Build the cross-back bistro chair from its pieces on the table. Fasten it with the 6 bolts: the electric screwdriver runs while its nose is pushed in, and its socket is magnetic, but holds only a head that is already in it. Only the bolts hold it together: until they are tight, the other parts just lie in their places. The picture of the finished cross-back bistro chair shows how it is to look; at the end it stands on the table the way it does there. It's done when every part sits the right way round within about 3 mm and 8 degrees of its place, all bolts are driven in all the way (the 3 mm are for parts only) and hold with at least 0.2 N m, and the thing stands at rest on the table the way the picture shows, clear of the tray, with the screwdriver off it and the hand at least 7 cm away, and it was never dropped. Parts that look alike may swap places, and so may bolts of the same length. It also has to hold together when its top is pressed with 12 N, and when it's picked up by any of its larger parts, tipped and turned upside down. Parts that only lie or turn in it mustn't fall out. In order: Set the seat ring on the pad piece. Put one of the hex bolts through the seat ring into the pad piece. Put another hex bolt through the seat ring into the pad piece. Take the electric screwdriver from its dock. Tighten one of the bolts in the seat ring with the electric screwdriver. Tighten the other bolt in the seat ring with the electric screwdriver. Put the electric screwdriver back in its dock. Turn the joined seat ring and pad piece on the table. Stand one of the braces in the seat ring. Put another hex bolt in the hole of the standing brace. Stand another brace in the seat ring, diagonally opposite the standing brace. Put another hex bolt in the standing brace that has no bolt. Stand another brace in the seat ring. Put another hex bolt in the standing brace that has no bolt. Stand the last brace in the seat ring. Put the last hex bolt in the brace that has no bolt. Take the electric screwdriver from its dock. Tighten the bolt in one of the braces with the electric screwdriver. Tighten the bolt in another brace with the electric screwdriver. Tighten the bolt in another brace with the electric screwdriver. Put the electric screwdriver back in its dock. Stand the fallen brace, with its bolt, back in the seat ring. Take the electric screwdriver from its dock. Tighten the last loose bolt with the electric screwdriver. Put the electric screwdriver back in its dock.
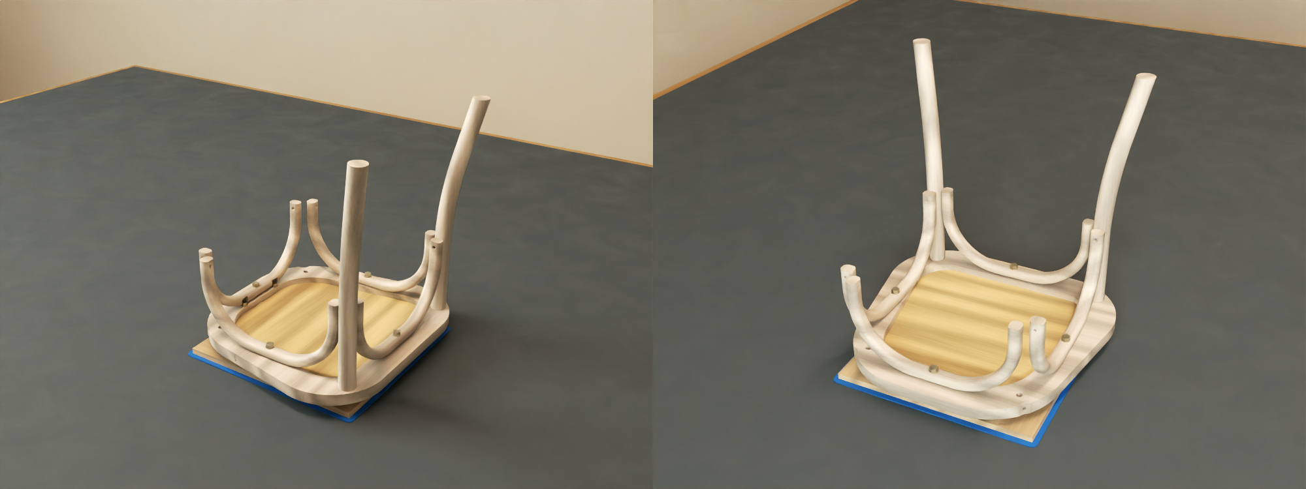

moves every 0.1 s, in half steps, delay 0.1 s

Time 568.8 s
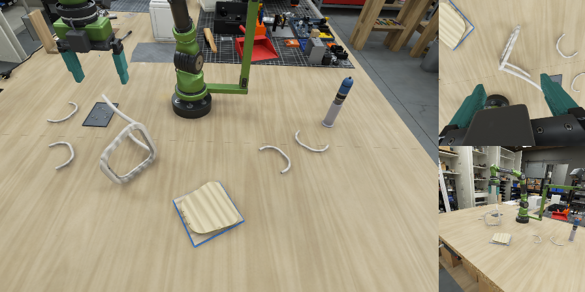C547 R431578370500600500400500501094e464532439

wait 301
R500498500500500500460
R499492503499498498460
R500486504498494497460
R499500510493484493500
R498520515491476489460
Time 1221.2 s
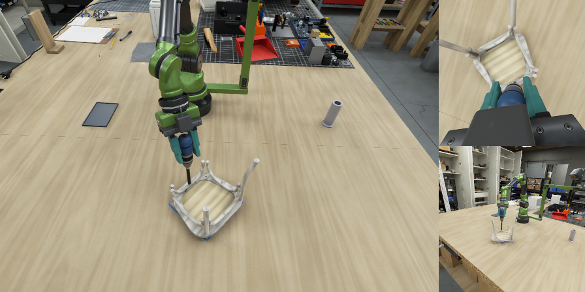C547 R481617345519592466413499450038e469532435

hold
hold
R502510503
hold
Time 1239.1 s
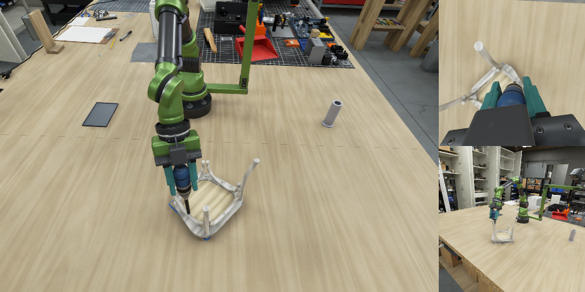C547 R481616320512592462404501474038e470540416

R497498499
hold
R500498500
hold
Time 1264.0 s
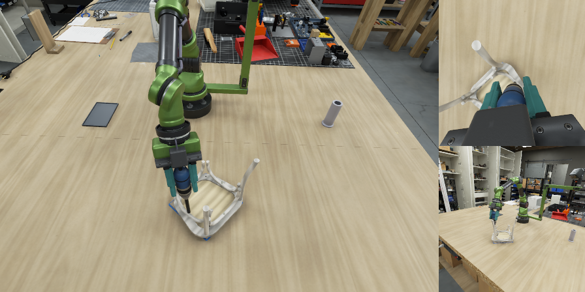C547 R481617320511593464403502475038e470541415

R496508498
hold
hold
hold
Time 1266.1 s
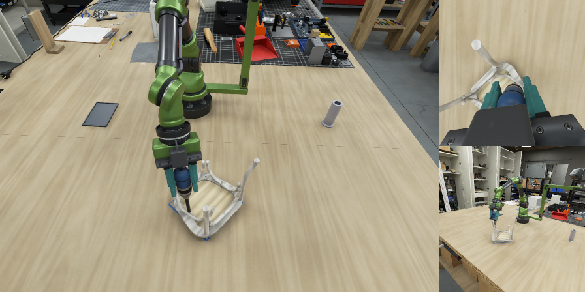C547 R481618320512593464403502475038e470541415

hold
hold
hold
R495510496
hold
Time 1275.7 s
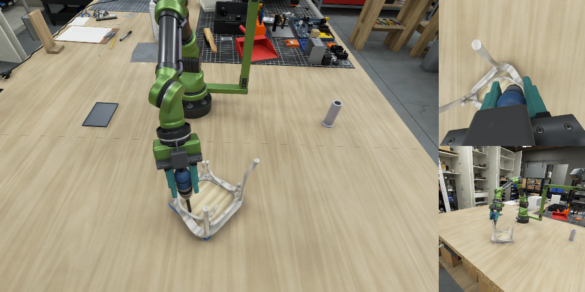C547 R481619320513592463403503475038e469541415

hold
hold
hold
hold
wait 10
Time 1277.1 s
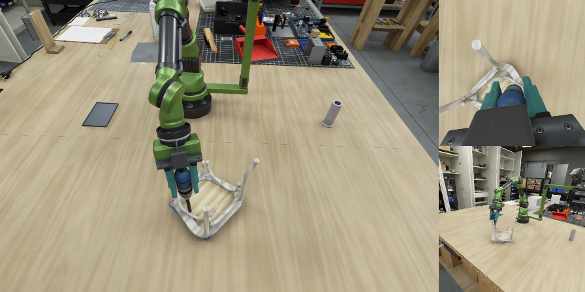C547 R481619320513592463403503475038e469541415

hold
hold
hold
hold
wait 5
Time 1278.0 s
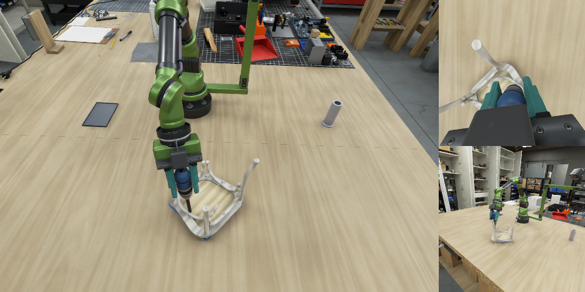C547 R481619320513592463403503475038e469541415

hold
hold
hold
hold
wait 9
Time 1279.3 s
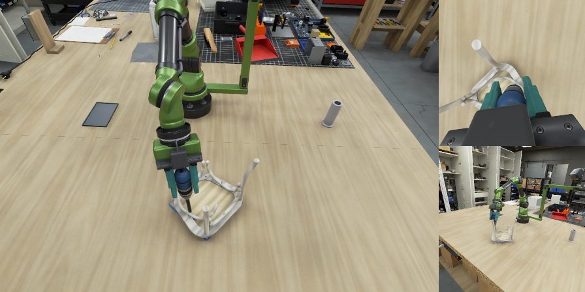C547 R481619320513592463403503475038e469541415

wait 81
R492522498
R492520498
R492518498
R492516498
R492512498
R493510500
hold
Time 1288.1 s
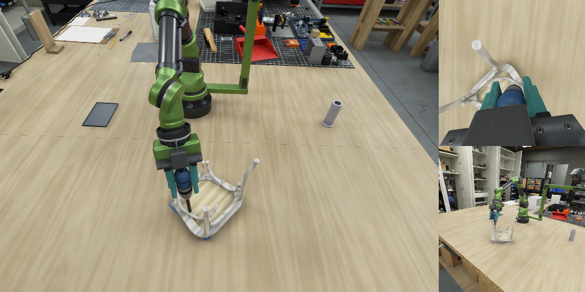C547 R481619320513592463403503475038e469541415

R492506498
R492504498
hold
R493504500
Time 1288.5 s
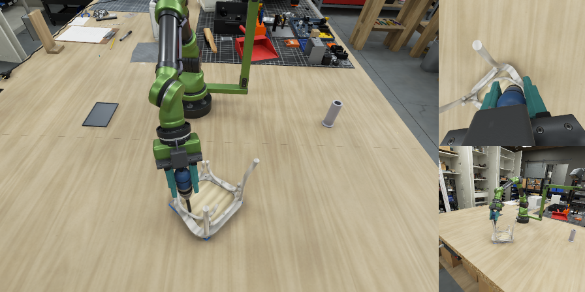C547 R481618320512592463403503475038e469541415

R493502500
R492502498
R492502498
R492500498
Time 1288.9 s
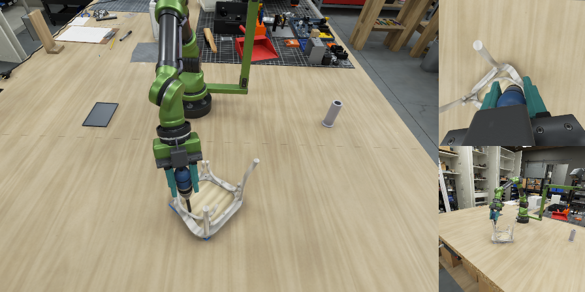C547 R481618320512592463403503475038e469541415

R493498500
R493496500
R493492497
R493490497
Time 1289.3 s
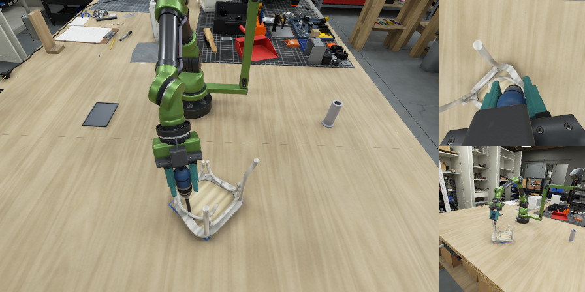C547 R481617320512592463403502475038e470541416

R499486498
R501484502
R501484502
R500486500
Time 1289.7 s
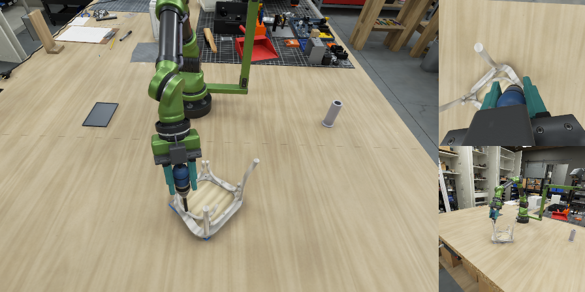C547 R480615320510592462403500475038e470540416

R500488500
R500492500
R500494500
hold
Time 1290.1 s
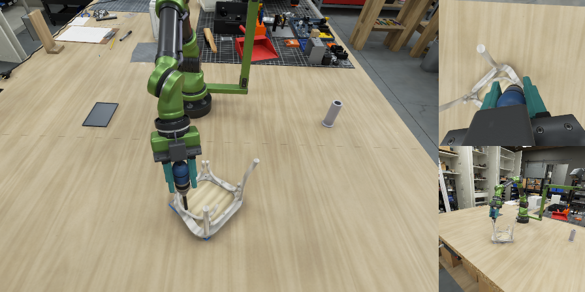C547 R480613320510592462403500475038e470540417

hold
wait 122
R500488500
R501474502500498500500
R516470514500492500500
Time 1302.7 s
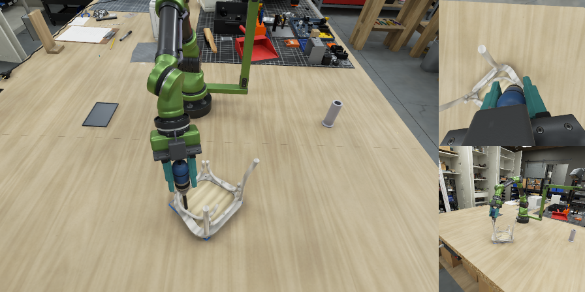C547 R480611320510592462403500474038e470540417

R539478537500480500500
R558488556497468499500
R564496566497464499500
R567500567499462498500
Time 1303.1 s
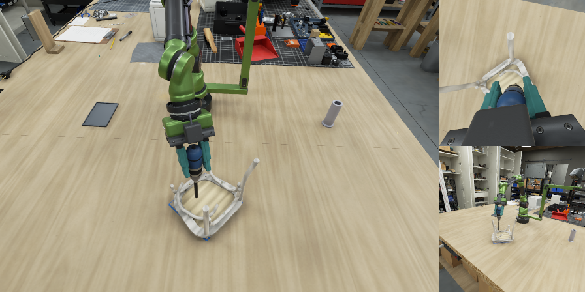C547 R490608329517591463409500458038e471537423

R565500563499462498500
R561500556497466499500
R555502551497470499500
R543508539499478498500
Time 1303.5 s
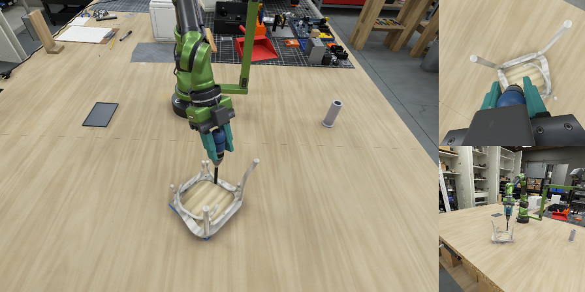C547 R503608342527590467424499435038e472533433

R523516521500488500500
R507516507
R501512502
R500504500
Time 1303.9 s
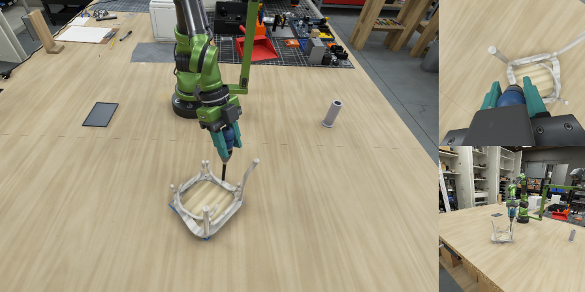C547 R508611346530590469429499429038e472533435

R500500500
hold
R500498500
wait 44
R498500501
R497504502
R496508505
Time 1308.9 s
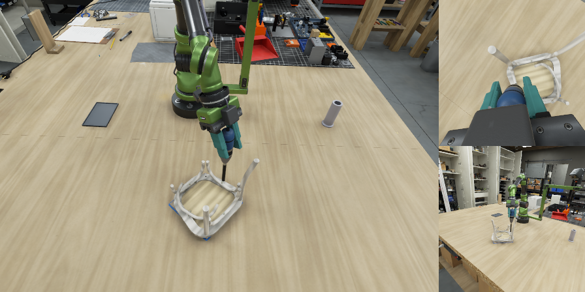C547 R508612346530590469429499429038e472533434

R496508505
R496506505
R497506502
R498506501
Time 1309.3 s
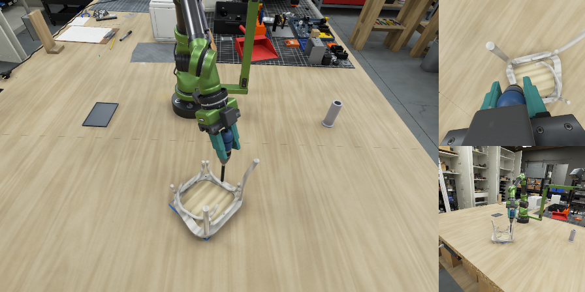C547 R507614347530590469429499429038e472533435

R498504501
R498502501
R500502500
R500502500
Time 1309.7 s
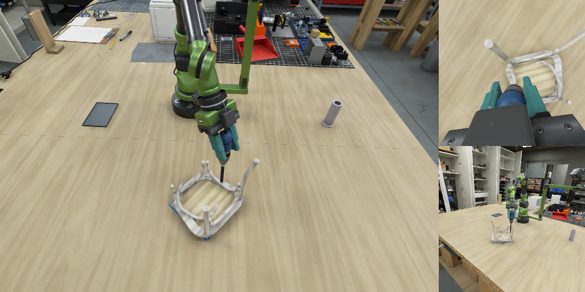C547 R507615347530590469429499429038e472533434

R500502500
hold
R500500500
R500502500
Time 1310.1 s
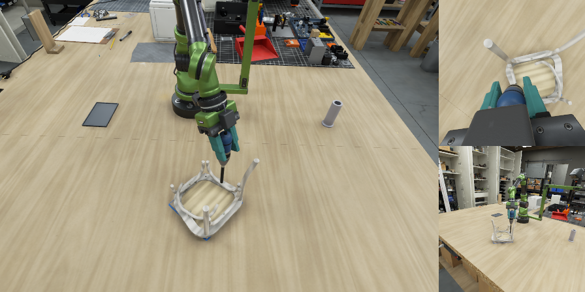C547 R507616347530590469429499429038e472533434

hold
R501504502
hold
hold
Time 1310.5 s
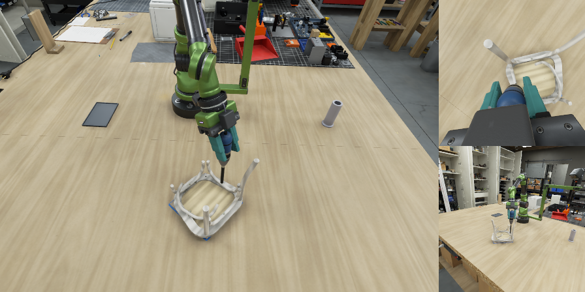C547 R507616347530590469429499429038e472533434

R500506500
hold
R498506501
R498506501
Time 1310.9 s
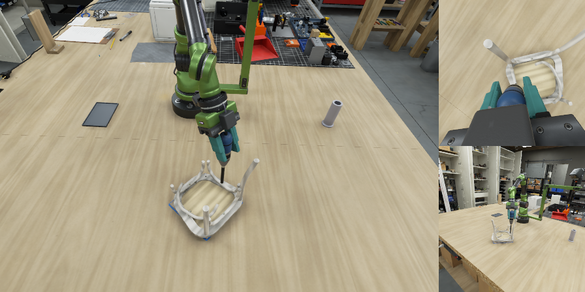C547 R507616347530590469429499429038e472533434

R500508500
R500508500
hold
hold
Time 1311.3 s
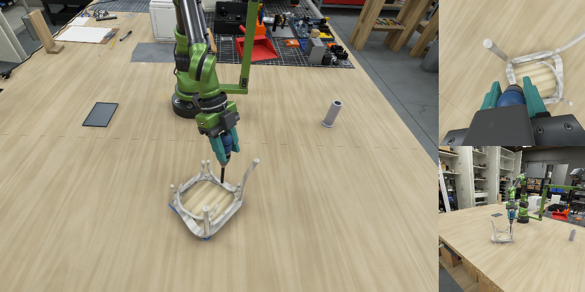C547 R507616347530590469429499429038e472533433

R498508501
hold
hold
hold
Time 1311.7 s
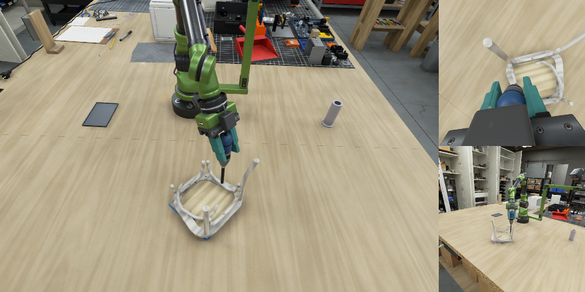C547 R507617347530590469429499429038e472533433

hold
hold
hold
hold
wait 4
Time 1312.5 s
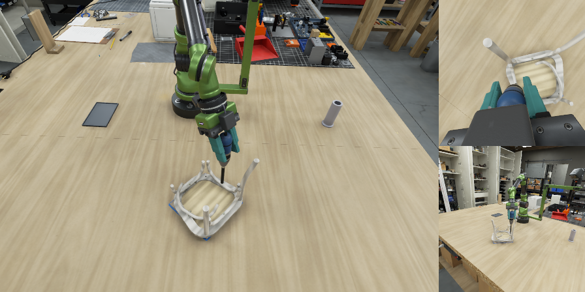C547 R507617347530590469429499429038e472533433

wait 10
R500508500
hold
R500508500
R500510500
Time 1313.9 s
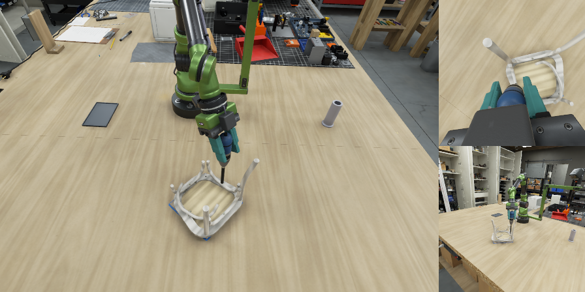C547 R507617347530590469429499430038e472533433

hold
hold
R498508501
hold
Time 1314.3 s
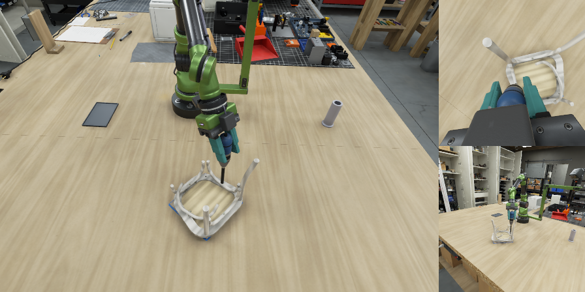C547 R507617347530590469429499430038e472533433

R500510500
hold
hold
hold
